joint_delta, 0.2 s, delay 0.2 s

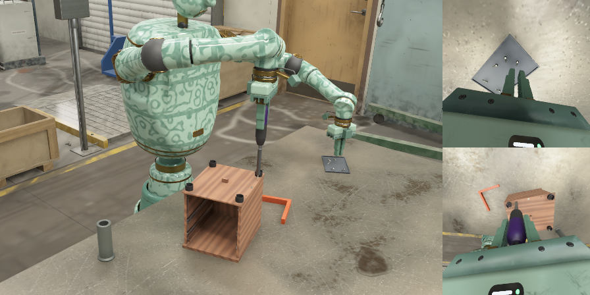R joints 119 29 -101 69 -112 118 -21, 579 -210 364, 0 0 -100, 34 -94 0, 31. L joints 72 55 -85 68 -122 83 146, 524 445 43, 0 -1 -100, 40 92 0, 8. Torso joints 318. Base. Camera 1248 -1213 809, -58 71 -40, 77 64 3

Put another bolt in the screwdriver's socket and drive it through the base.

R493504502507499493508490 L500500500501500500500501 B500500500
